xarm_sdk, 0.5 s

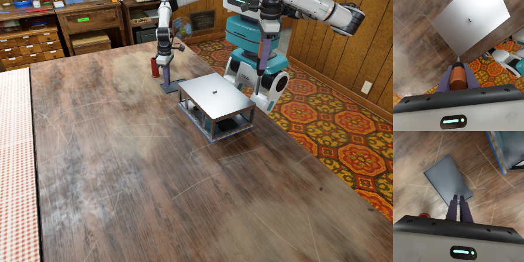R 521 -120 794, 0 0 -100, 78 62 0, 8. L 408 371 1063, -1 0 -100, -64 -77 0, 34. Base. Camera 1174 946 1522, -47 -60 -65, -78 62 0
right.set_servo_cartesian([521.5, -120.5, 793.9, -179.7, -0.1, 128.4])
right.set_gripper_position(55)
left.set_servo_cartesian([408.0, 370.9, 1063.3, 179.7, 0.4, -39.6])
left.set_gripper_position(225)
base.move(0.0, 0.0, 0.0)

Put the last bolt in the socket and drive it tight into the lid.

right.set_servo_cartesian([521.7, -120.6, 775.5, -180.1, -0.1, 128.6])
right.set_gripper_position(61)
left.set_servo_cartesian([407.8, 370.8, 1064.6, 179.8, 0.4, -39.6])
left.set_gripper_position(158)
